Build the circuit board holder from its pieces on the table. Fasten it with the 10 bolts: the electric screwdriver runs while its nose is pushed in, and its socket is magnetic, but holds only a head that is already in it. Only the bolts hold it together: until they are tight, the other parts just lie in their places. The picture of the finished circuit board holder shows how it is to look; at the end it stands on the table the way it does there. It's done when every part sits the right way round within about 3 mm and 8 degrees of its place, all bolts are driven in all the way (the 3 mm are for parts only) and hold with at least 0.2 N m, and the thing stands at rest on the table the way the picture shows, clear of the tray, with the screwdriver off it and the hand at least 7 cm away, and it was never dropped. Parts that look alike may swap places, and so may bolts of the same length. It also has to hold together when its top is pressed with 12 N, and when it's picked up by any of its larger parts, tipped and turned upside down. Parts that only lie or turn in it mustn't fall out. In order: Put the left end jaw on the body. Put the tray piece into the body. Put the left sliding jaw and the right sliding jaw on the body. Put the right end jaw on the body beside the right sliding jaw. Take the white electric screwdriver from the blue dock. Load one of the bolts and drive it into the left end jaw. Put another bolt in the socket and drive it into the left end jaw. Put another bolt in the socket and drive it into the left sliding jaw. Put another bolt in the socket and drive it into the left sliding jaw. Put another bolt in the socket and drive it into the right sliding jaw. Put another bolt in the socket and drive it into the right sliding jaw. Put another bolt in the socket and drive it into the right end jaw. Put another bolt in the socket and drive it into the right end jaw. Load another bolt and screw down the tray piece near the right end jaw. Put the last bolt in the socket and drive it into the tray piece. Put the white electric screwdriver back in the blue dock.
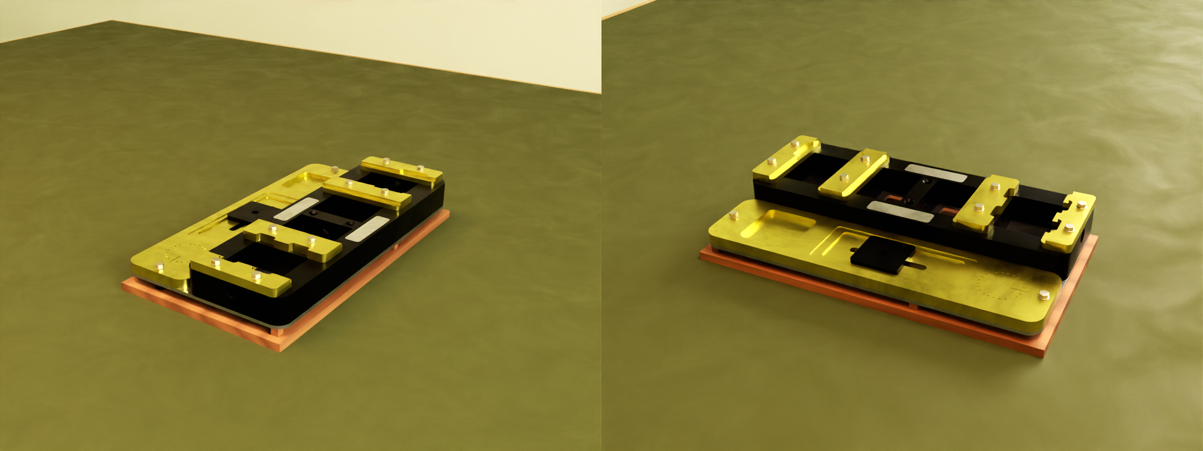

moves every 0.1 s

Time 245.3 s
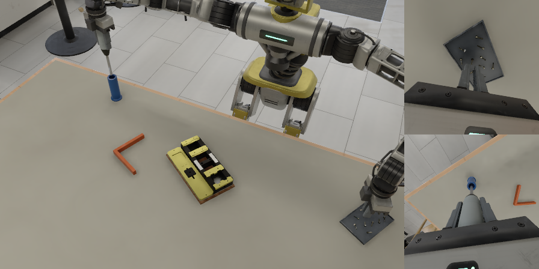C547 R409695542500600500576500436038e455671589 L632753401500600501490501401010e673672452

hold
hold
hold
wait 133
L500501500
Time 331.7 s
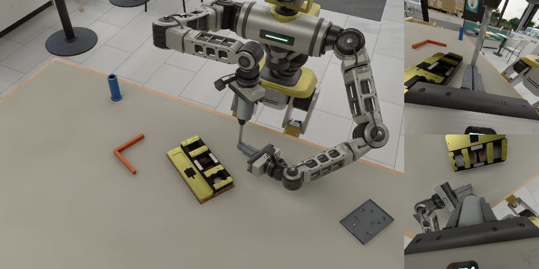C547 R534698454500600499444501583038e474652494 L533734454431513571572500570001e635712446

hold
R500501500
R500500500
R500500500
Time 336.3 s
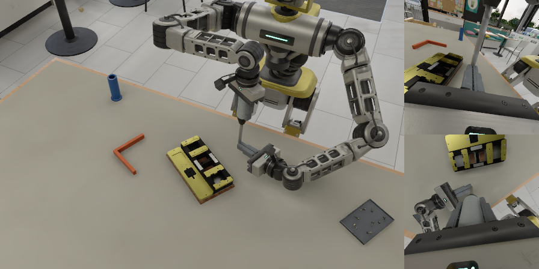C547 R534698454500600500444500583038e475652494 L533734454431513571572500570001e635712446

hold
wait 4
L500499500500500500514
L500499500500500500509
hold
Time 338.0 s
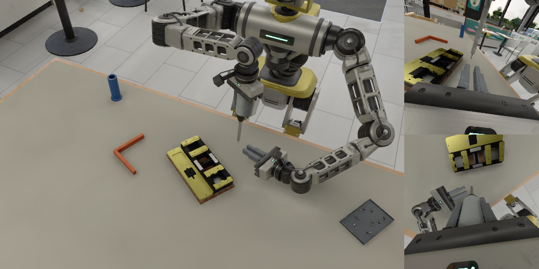C547 R532695454500600500444500583038e473650496 L540734449431517570570494571010e639709445

R476502514 L536506485502495477500
R468508519e473505526 L543507483502492472500
R462511522 L547507481502490468500
R459512523 L549508480502488467500
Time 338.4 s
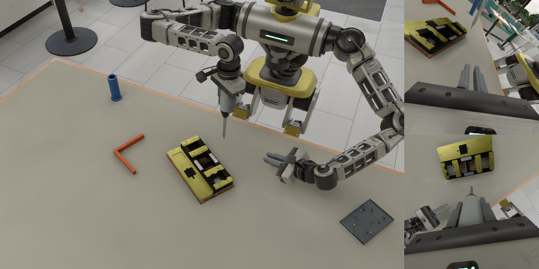C547 R518698462500600499444501583038e462653506 L558737442435543563553465577010e653697444

R458513523 L549508480502487468500
R461514523 L549507480501485469500
R464514522 L550506479499483470500
R471513518 L550506479498481471500
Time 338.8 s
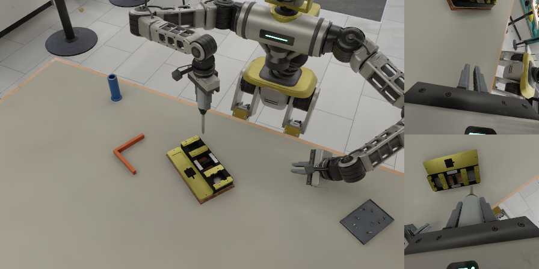C547 R501705472500600499444501583038e451659524 L580740433449570550512448584010e665685447

R478511513 L550507479497479472500
R488508508 L550507479496477474500
R495505503 L551506479495476475500
R499502501 L551505479493475476500
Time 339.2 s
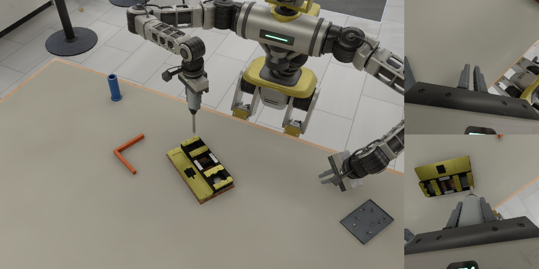C547 R494709476500600500444500583038e448662531 L603743424468589531462457582010e673677453

L550504478492475478500
R500499500 L551504479491474480500
L551505479490473482500
R500499500 L547508481491474485500
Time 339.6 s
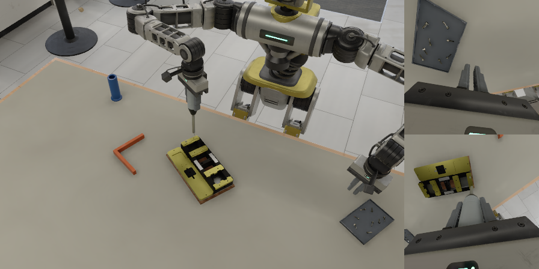C547 R494709476500600500444500583038e448662531 L625745415489599510423485563010e680673460

L541512484493476488500
L531515488495480492500
L521516492497485496500
L512513496499491499500
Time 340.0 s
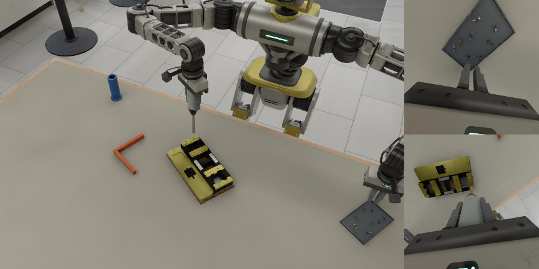C547 R494709476500600500444500583038e448662531 L640751410500600501407500536010e682672463

L505509498500496500500
hold
L500501500
hold
hold
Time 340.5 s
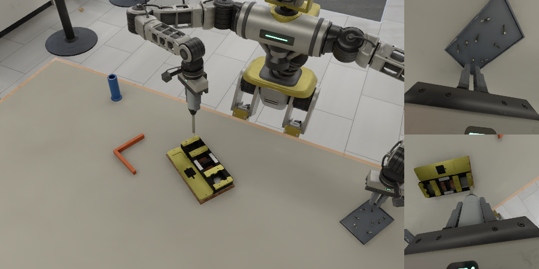C547 R494709476500600500444500583038e448662531 L641753409500600501406500533010e681672463

hold
hold
hold
hold
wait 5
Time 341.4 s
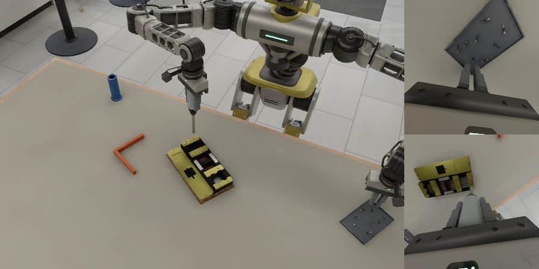C547 R494709476500600500444500583038e448662531 L641753409500600501406500533010e681672463

hold
hold
hold
hold
hold
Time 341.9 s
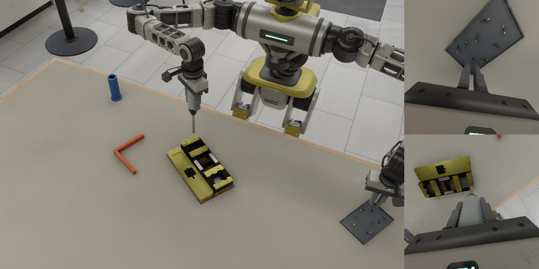C547 R494709476500600500444500583038e448662531 L641753409500600501406500533010e681672463

hold
hold
hold
hold
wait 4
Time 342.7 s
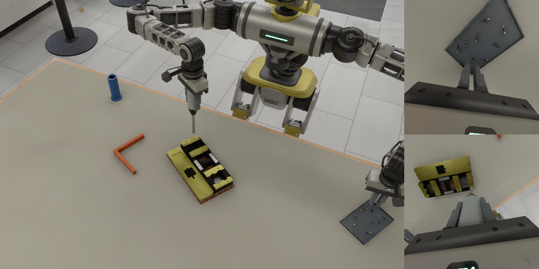C547 R494709476500600500444500583038e448662531 L641753409500600501406500533010e681672463

hold
hold
hold
hold
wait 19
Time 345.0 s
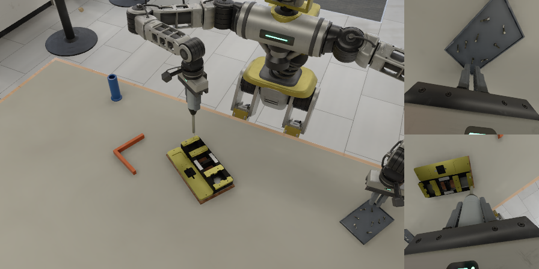C547 R494709476500600500444500583038e448662531 L641753409500600501406500533010e681672463

hold
hold
hold
hold
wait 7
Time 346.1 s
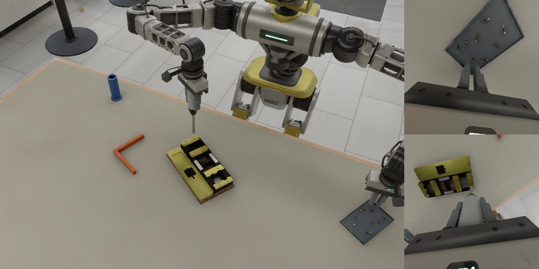C547 R494709476500600500444500583038e448662531 L641753409500600501406500533010e681672463

hold
hold
hold
hold
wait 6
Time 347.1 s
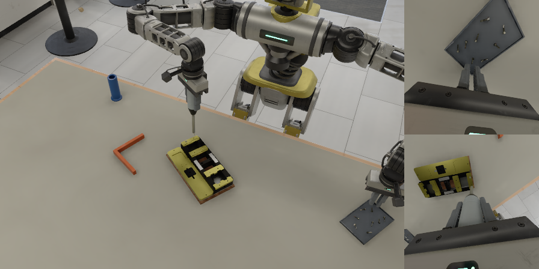C547 R494709476500600500444500583038e448662531 L641753409500600501406500533010e681672463

hold
hold
hold
hold
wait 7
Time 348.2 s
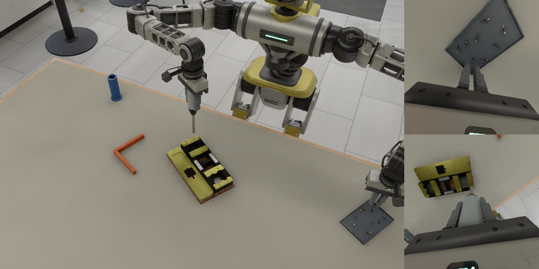C547 R494709476500600500444500583038e448662531 L641753409500600501406500533010e681672463

hold
hold
hold
hold
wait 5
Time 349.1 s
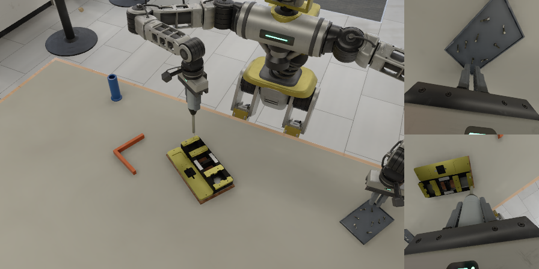C547 R494709476500600500444500583038e448662531 L641753409500600501406500533010e681672463

hold
hold
hold
hold
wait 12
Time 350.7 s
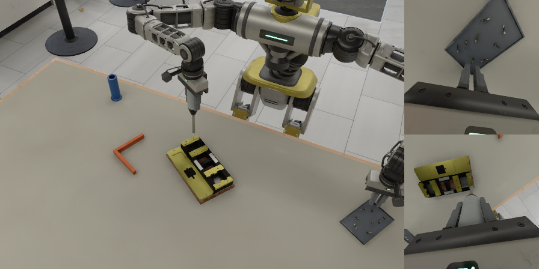C547 R494709476500600500444500583038e448662531 L641753409500600501406500533010e681672463

hold
hold
hold
hold
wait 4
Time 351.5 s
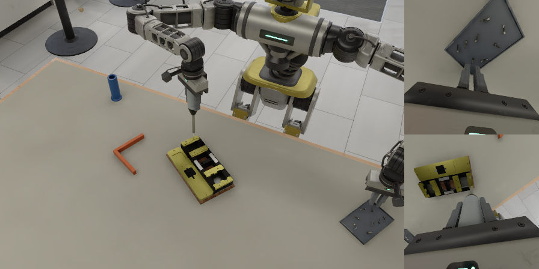C547 R494709476500600500444500583038e448662531 L641753409500600501406500533010e681672463

hold
hold
hold
hold
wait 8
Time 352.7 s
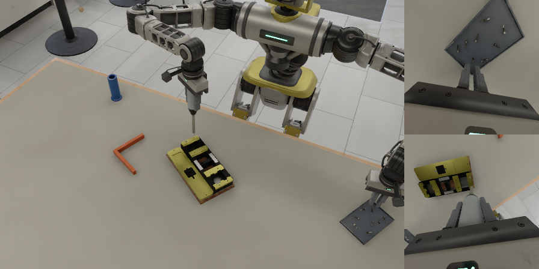C547 R494709476500600500444500583038e448662531 L641753409500600501406500533010e681672463

hold
hold
hold
hold
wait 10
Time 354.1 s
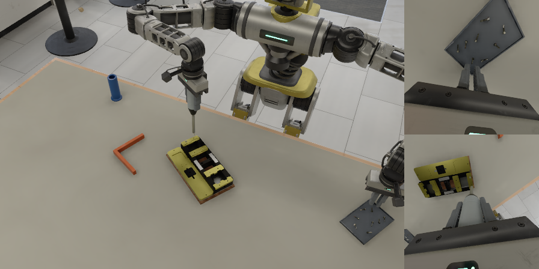C547 R494709476500600500444500583038e448662531 L641753409500600501406500533010e681672463

hold
hold
Re500496500
R500500500 L500501500
R500502500 L500503500
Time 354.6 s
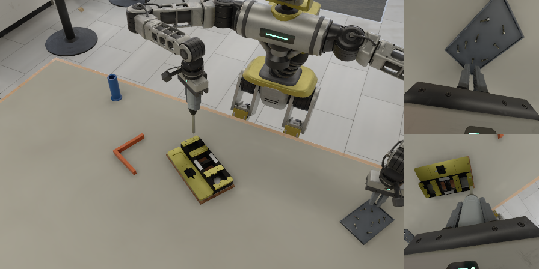C547 R494709476500600500444500583038e448661531 L641753409500600501406500533010e681671462

R499504500 L500505499500499500500
R499505500 L499506499
R500505501 L499507499500499500500
R500504501 L500508499
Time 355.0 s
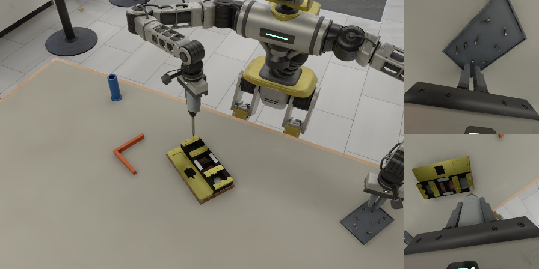C547 R494712476500600500444500583038e448662531 L641756409500600501405500532010e680673461

R500503500 L500507500500499500500
R500502500 L500506500
R500502500 L500505500
R500501500 L500504500
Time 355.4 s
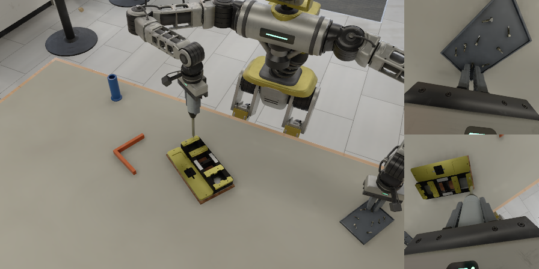C547 R494713476500600500444500583038e448663531 L641759409500600501405500531010e680673461

R500501500 L500503500
R500502500 L500502500
hold
hold
L500502500500500500490
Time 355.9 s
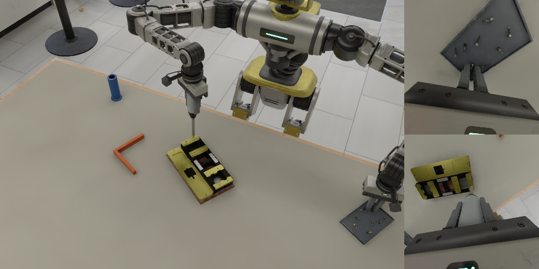C547 R494714476500600500444500583038e448663531 L641759409500600500405500531010e680674461

hold
hold
hold
hold
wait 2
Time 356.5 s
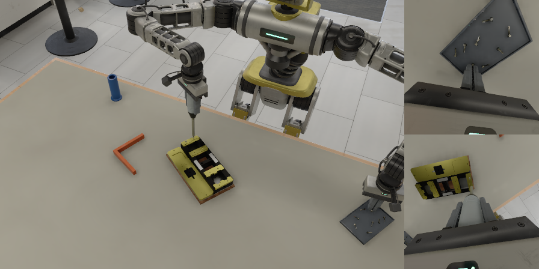C547 R494714476500600500444500583038e448663531 L641759409500600500405500531001e680674461

hold
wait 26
R500501499
R501500498
hold
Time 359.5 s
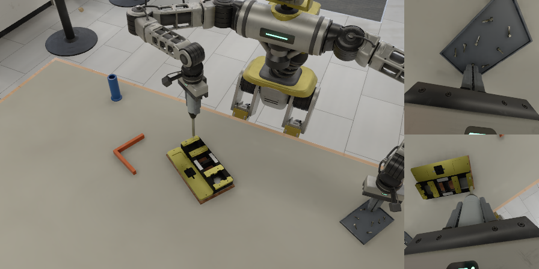C547 R494714475500600500444500583038e448663531 L641759409500600500405500531001e680674461

R501499499
R501498499
hold
hold
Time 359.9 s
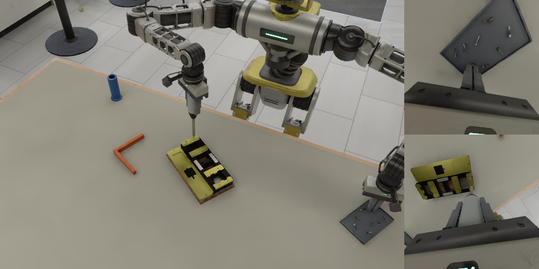C547 R494714475499600500444500583038e448663530 L641759409500600500405500531001e680674461

R499500501
hold
hold
R500499500
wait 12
R500500500
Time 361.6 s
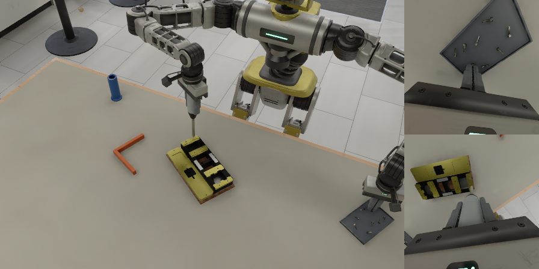C547 R494714476500600500444500583038e448663531 L641759409500600500405500531001e680674461

R500503500
R500505500
R500506500
R500506500
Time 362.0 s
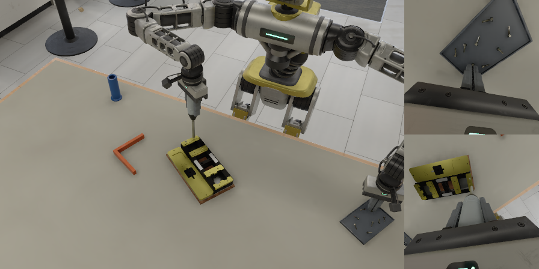C547 R494716476500600499444500583038e448664531 L641759409500600500405500531001e680674461

R500507500
hold
hold
hold
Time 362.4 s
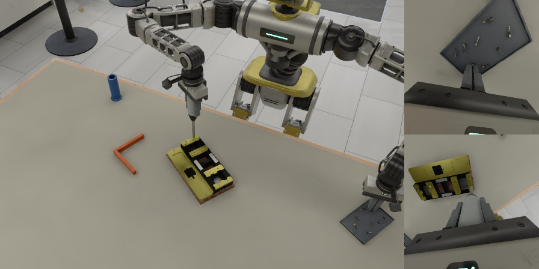C547 R494716476500600499444500583038e448664531 L641759409500600500405500531001e680674461

hold
hold
R499505500e500513500
R499506500 Le500500500
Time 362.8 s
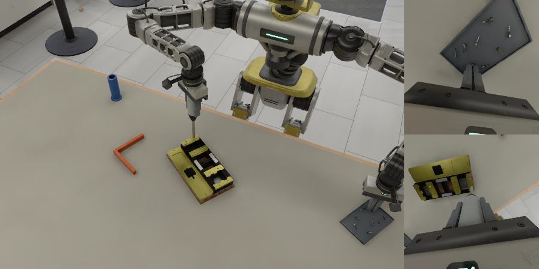C547 R494717476500600499444500583038e448666531 L641759409500600500405500531001e680675461

Re500506500
R500505500
R500505500
hold
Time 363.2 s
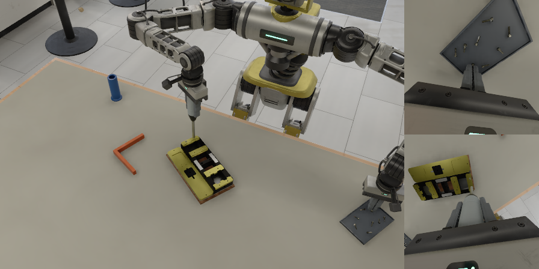C547 R494717476500600500444500583038e448667531 L641759409500600500405500531001e680674461

R500506500
hold
hold
hold
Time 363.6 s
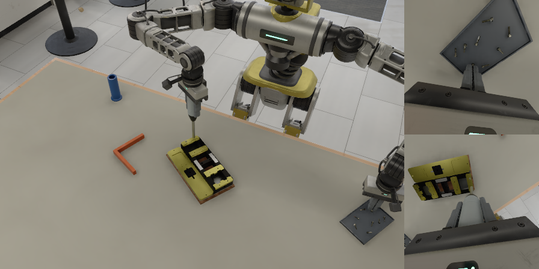C547 R494717476500600500444500583038e448667531 L641759409500600500405500531001e680674461

hold
hold
R499506500
hold
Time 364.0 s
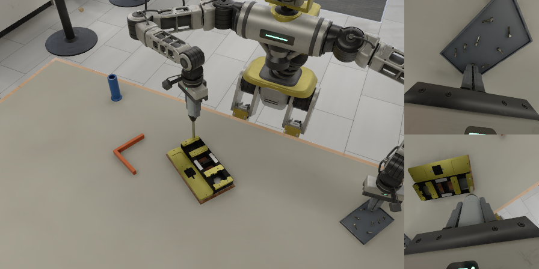C547 R494717476500600500443500583038e448667531 L641759409500600500405500531001e680674461

hold
hold
hold
hold
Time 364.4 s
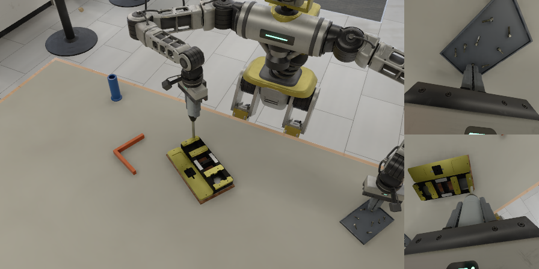C547 R494717476500600500444500583038e448668531 L641759409500600500405500531001e680674461

R500506500
hold
L500501501
L500499501
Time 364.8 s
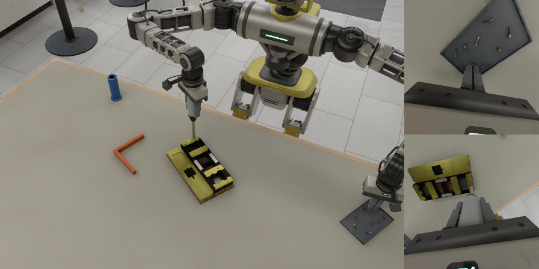C547 R494717476500600500444500583038e448668531 L641759409500600500405500531001e680674461

L499496501
L498490500500501500500
L494486501500504500500
L486486506501508501500
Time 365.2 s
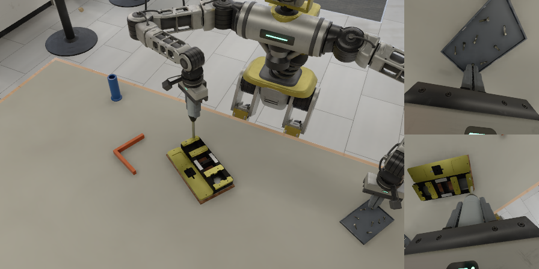C547 R494717476500600500444500583038e448668531 L640756409500600500406500534001e681673461

R499506500 L476487510503513503500
L465489515505519507500
L456492519507524510500
L451494521508527514500
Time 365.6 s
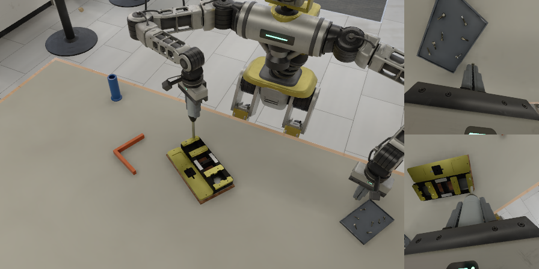C547 R494718476500600500444500583038e448668531 L625751416491599508419488558001e679675459

R500506500 L449494522509527517500
L448493523509526519500
L447492523509526521500
L447491522508525524500
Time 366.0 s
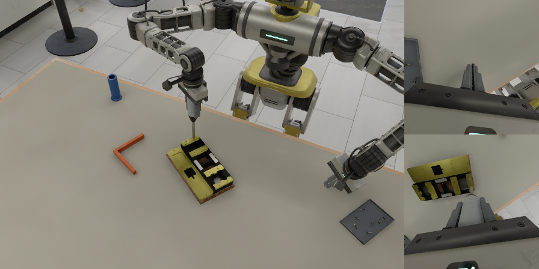C547 R494718476500600500444500583038e448668531 L602748425471591528456461581001e673680453

R499506500 L448491523506524525500e482513487
L448491523504523527500
L448490522503522528500
R500507500 L449490522502520529500
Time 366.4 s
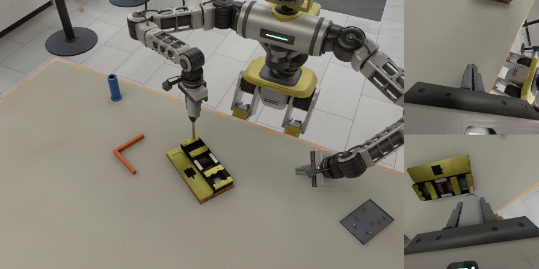C547 R494718476500600500444500583038e448668531 L579744435451573548506447585001e664687447

L450490522501518530500
L451491522500516531500
L451490521499514532500
L451489521498512533500e470529499
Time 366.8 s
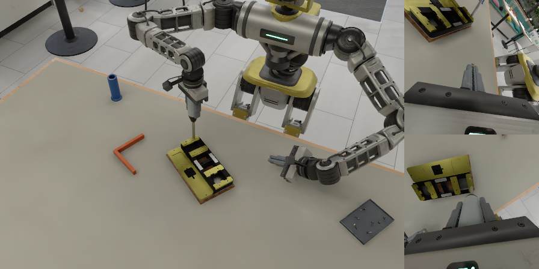C547 R494718476499600500443500582038e448668531 L557739445437546563549461578001e652699445

L452489521498510533500
L457490518497508530500
R499506501 L464492515497506525500
L475495510498503517500
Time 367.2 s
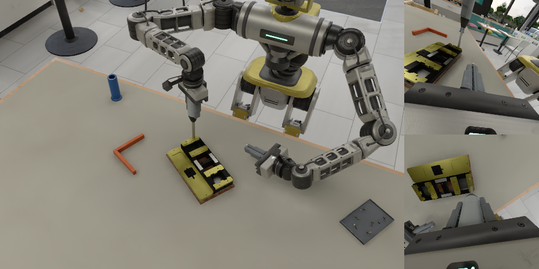C547 R494718476500600500444500583038e448668531 L538734452431519570570492571001e638711447

L484497506499502511500
L492499503
L498500500500500501500
hold
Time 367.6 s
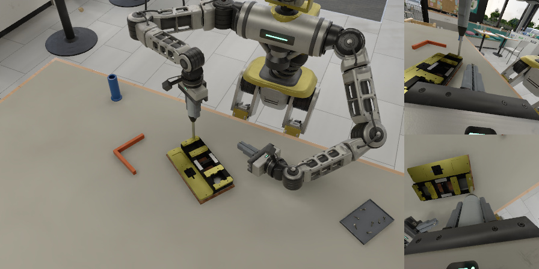C547 R494718476500600499444500583038e448668531 L534734454431512571572500570001e634714448

hold
hold
hold
hold
L499500500
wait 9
R499504500
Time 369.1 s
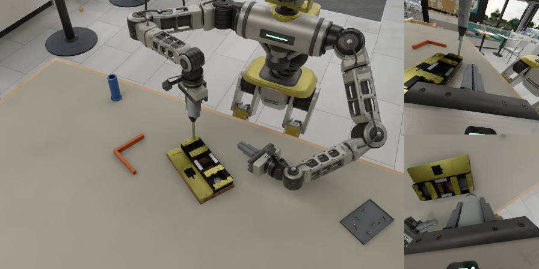C547 R494718476500600499444500583038e448668531 L534733454431512571572500570001e634714448

R499502500
R500497500
R500493500
R503486498
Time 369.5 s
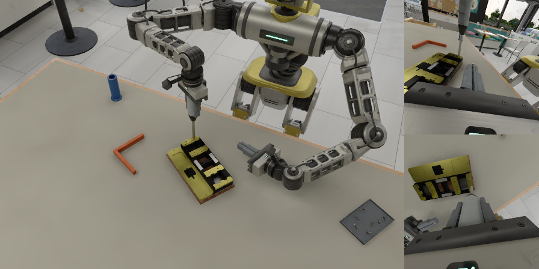C547 R494716476500600500444500583038e448667531 L533734454431512571572500570001e634714448

R506475496
R511469494
R515465491
R520462487
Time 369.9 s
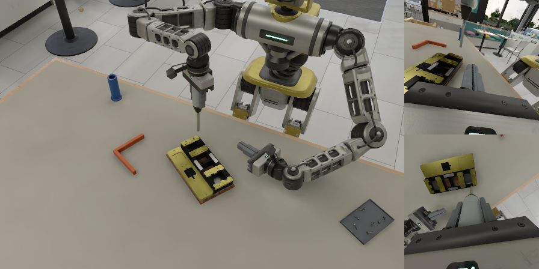C547 R499702472500600500444500583038e450662525 L533734454431513571572500570001e634714448

R526462485e515477471
R531470483e519471471
R535480481e523474470
R540489478
